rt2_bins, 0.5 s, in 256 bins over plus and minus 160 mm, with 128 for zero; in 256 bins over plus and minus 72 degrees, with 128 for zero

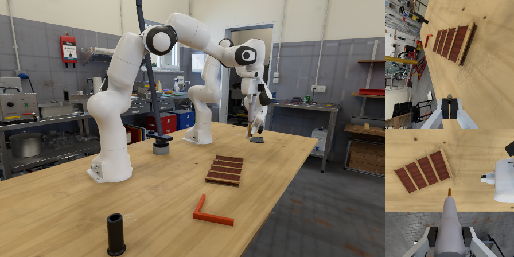R 476 165 345, 1 0 -100, 0 100 0, 34. L 435 309 131, 13 -85 -50, -48 39 -79, 2. Camera 904 -931 464, -57 79 -23, 81 59 2

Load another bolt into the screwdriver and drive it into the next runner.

0 128 128 128 128 128 128 177 143 81 127 103 186 147 255
